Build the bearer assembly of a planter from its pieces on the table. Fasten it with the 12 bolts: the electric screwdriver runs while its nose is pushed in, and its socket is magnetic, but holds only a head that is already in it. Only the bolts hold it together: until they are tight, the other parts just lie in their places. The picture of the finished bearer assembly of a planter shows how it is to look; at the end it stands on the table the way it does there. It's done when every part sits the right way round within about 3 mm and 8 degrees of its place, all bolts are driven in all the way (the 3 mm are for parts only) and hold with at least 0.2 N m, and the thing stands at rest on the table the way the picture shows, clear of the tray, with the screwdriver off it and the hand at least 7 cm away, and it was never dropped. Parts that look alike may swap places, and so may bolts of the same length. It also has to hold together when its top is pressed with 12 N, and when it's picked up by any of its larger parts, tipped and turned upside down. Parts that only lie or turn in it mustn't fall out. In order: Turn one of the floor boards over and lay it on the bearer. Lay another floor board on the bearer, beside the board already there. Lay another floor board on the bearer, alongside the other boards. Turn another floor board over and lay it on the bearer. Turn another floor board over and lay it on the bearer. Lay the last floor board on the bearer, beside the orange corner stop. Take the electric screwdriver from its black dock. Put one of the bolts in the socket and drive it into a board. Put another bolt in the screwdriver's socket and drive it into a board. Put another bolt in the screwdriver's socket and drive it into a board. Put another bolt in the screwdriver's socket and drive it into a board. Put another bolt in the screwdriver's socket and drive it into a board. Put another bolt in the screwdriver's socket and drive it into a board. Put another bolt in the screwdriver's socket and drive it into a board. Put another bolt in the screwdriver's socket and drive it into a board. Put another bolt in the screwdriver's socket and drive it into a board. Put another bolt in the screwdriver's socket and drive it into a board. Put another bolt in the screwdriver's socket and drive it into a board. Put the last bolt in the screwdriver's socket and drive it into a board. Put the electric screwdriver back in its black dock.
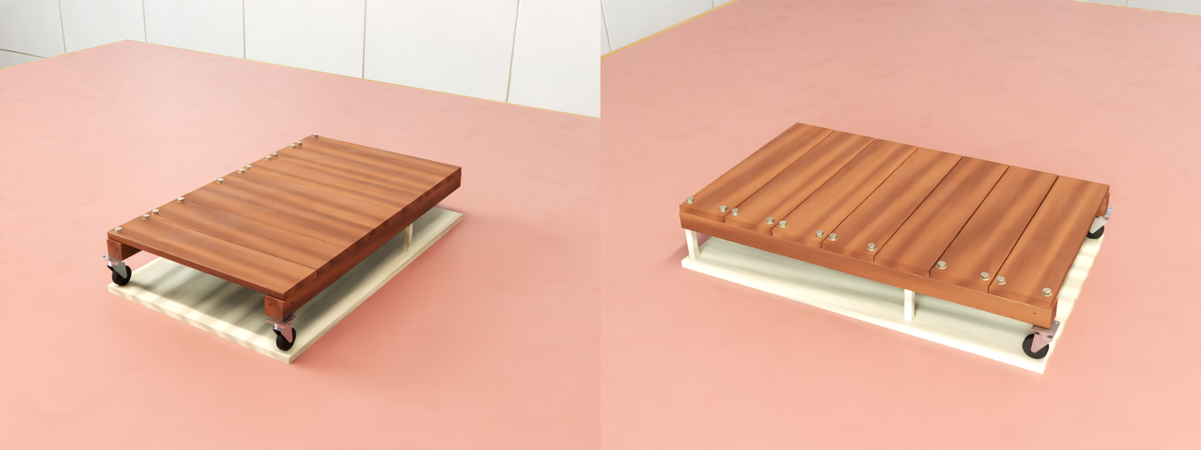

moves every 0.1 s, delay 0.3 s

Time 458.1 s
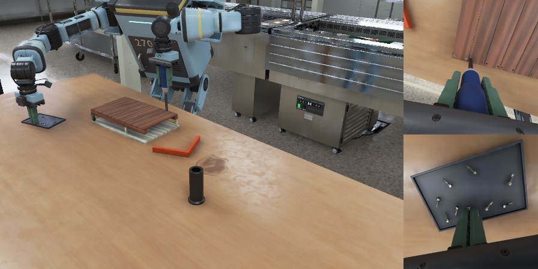C526 R330653589500600500588501452002e329583664 L464613586501600500421501561034e540554592

hold
hold
R500498499
R500495499
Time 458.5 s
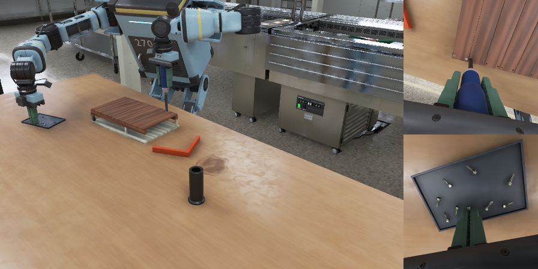C526 R330653589499600501588501452002e329583664 L464613586501600500421501561034e540554592

R499489499 L500506500
R499482499
R500479499
R501480499
